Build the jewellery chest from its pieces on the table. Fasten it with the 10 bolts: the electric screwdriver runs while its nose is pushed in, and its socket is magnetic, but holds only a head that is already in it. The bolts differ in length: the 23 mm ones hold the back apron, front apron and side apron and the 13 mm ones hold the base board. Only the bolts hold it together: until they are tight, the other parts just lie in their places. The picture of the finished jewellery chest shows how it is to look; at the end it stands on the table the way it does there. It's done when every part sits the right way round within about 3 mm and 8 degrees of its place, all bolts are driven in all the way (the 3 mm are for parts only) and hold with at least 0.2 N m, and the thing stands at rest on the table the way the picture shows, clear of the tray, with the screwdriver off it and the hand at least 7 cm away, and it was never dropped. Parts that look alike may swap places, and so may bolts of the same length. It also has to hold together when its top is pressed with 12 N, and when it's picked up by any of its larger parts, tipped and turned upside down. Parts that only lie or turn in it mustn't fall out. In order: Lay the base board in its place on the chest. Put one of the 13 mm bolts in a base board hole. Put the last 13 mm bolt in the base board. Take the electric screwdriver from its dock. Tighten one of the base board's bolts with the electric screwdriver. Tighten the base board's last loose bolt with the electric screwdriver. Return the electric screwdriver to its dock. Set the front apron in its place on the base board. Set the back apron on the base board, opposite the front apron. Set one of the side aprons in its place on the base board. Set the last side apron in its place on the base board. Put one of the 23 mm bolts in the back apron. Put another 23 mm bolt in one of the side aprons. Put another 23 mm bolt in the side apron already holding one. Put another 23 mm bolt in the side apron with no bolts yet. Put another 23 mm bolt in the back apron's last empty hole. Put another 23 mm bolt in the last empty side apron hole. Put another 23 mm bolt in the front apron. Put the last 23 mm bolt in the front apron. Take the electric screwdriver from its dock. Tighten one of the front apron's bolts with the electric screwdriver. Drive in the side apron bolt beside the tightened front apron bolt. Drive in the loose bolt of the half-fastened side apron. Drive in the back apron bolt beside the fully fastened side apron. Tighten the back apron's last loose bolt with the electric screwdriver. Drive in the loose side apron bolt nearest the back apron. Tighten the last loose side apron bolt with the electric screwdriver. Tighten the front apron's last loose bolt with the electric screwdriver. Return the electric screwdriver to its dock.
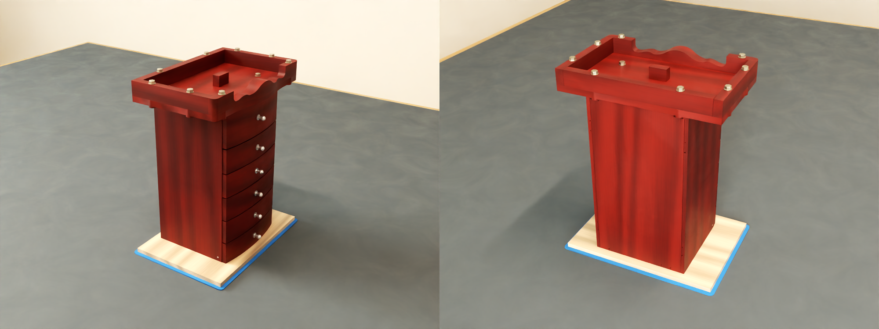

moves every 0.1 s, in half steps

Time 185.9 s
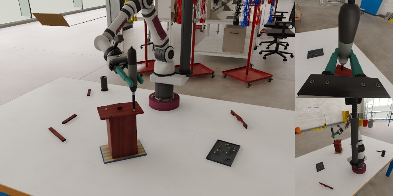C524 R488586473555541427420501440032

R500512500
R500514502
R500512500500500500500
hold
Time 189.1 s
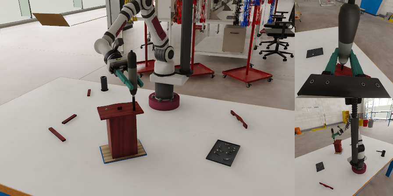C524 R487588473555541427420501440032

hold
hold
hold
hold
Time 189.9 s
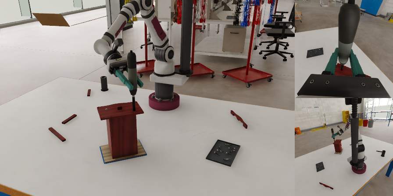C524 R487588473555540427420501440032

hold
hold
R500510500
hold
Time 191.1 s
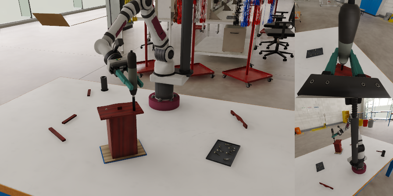C524 R487588473555540427420501440032

hold
hold
hold
hold
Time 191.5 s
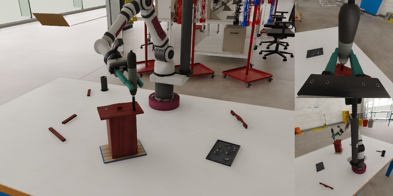C524 R487589473555540427420501440032

hold
R500512500
hold
R502510500
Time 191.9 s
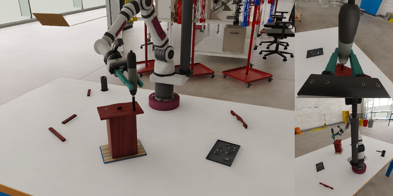C524 R487588473555540427420501440032

hold
hold
hold
hold
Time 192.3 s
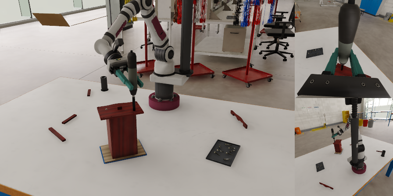C524 R487589473555540427420501440032

hold
hold
hold
hold
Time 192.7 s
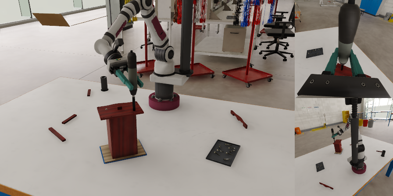C524 R487589473555540427420501440032

hold
hold
hold
R500506498
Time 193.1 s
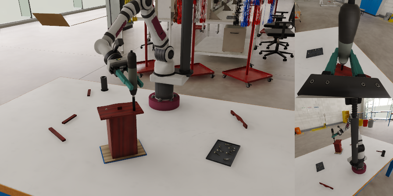C524 R487589473555540427420501440032

R500502498
R500494498
R500486502
R497478508500498502500
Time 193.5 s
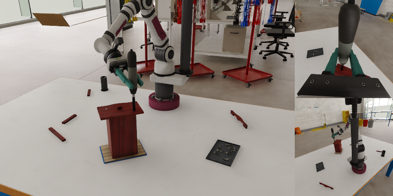C524 R488587473555541427420501440032

R493470523500494504500
R488470549501486508500
R483476577503478512500
R477482598504472517500
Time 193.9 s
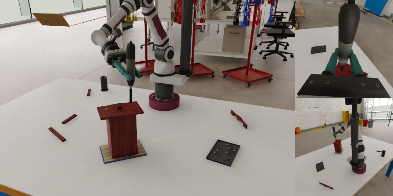C524 R485582483558544432425497434032

R474490608506468517500
R471498612508466515500
R471504614509466513500
R473510616509466513500
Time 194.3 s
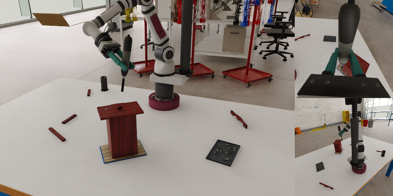C524 R479581505566553447442492419032

R473516616509466511500
R473520616509466509500
R471522614509466509500
R469524613509466509500
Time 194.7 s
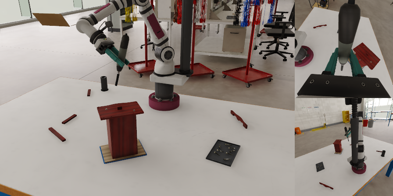C524 R474584528571561465461492408032

R469524613511464509500
R469526615511464507500
R469526615509464507500
R467526615509464505500
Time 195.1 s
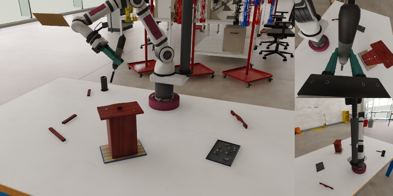C524 R467590551573567485484495401032

R467526615511464505500
R465526615512464503500
R465524615510462501500
R465522613510460499500
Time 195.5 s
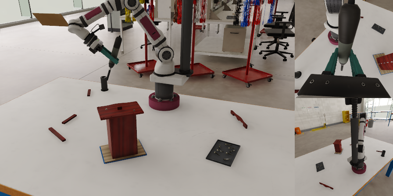C524 R460595574573568507509501400032

R465522613510460497500
R463520615511460495500
R463518615511460493500
R463516615511460491500
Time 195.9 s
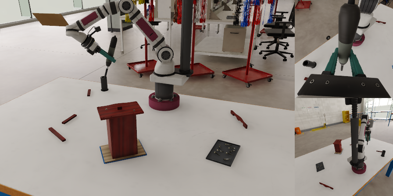C524 R453599597570565530535506406032

R461516616511460489500
R459514616511462487500
R459512614510462487500
R457512612510462485500
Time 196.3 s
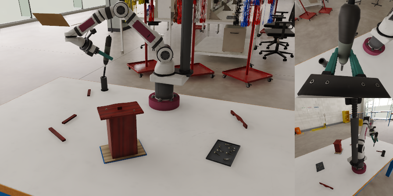C524 R446602617566557549555508417032

R455512612510460483500
R453512612510462483500
R456514604510464485500
R462520588510470487500
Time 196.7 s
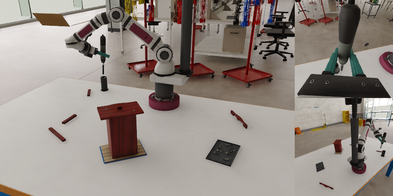C524 R437605642556545569576504436032

R473524565507476489500
R484522538503486494500
R492516517500492498500
R497508506
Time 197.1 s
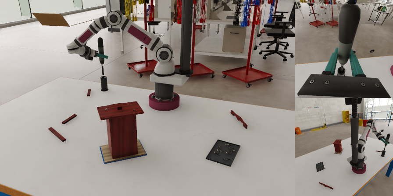C524 R433610651550541576583501444032

hold
hold
hold
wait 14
R500504500
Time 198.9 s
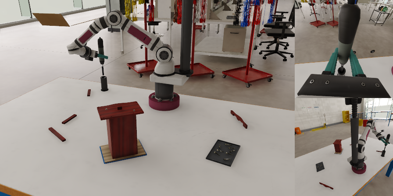C524 R433610652550541577583501445032

R500512500
R500526500
R500542498
R500556498
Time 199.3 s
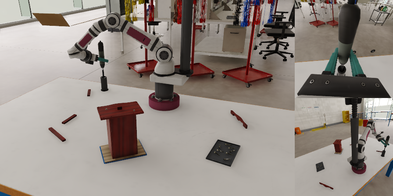C524 R433617651550540577583501445032

R500564500
R500560500
R498552500
R498542500
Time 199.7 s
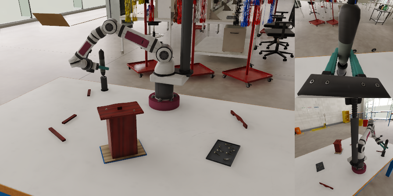C524 R433629652550540577583501445032

R500532500
R500522498
R500514498500500500500
R500508500
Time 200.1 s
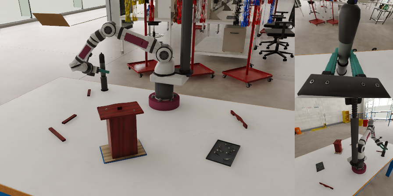C524 R433633652550540577583501445032

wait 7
R500502500500500500520
hold
hold
hold
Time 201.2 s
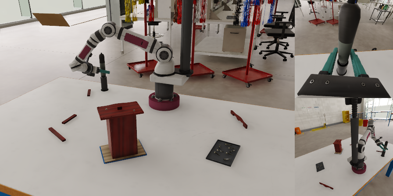C524 R433634652550540577583501445047

hold
hold
R498500498
R493500491
R486500480
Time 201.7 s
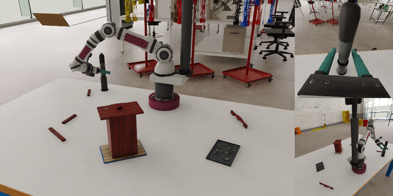C524 R433634651550540577583501445052

R477500467
R471500456
R469502452
R472500459
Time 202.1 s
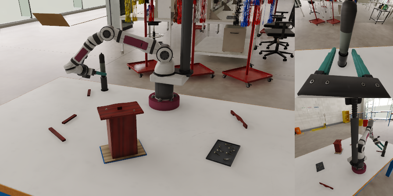C524 R427634643550540577583501445052

R481500472
R488500485
R495500493
hold
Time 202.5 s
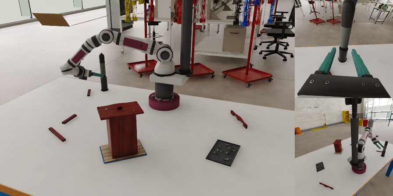C524 R424634639550540577583501445052

hold
R500500500
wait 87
R502492496
R510484487498498500500
R524480466496496500500
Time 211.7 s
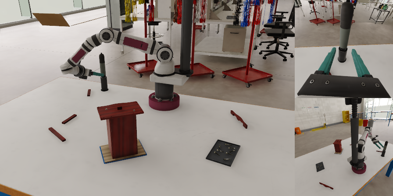C524 R425632637550540577584501445052

R540482446494496501503
R556492428492496501500
R567500419492498501497
R574504414490498501500
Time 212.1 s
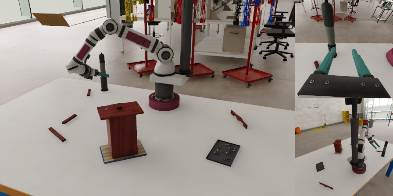C524 R436630624546544577586499449055

R576506414490498501493
R578506414490500503500
R578506416490500503500
R580506416488498503500
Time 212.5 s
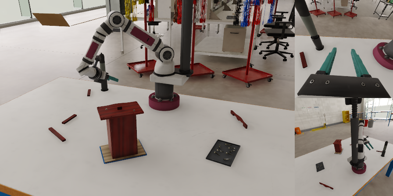C524 R451631607543550575588498452048

R580508416488498503497
R582508419487498505500
R582508419487498505500
R583506421487498507500
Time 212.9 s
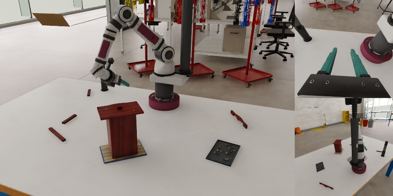C524 R468633591538557573590498456045

R583506423487498507500
R587508425485498506500
R589508427485498504496
R592508432485498506500
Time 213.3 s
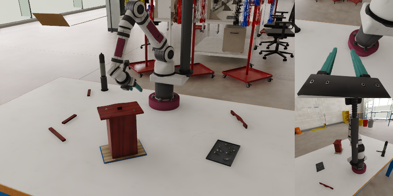C524 R485634576531565569591499460045

R596508436485496506495
R597508444485492504500
R600508451487490505500
R603506457487488505500
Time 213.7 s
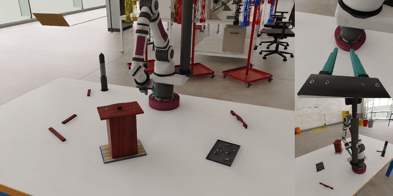C524 R505636564522572566594501467040

R605506463488486503500
R606508470488486503500
R608508472486486502496
R609508476486488502500
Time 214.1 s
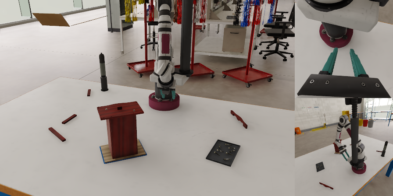C524 R526637558511578562598504478040

R611508478486488500495
R611506480486488500500
R611506482484488500500
R612506484484488500500
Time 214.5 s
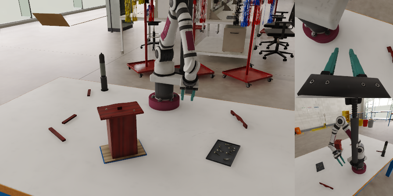C524 R546639555503583555599505487035

R612508484484488498500
R612508484484490498500
R612506486482490498496
R616506487480490498500
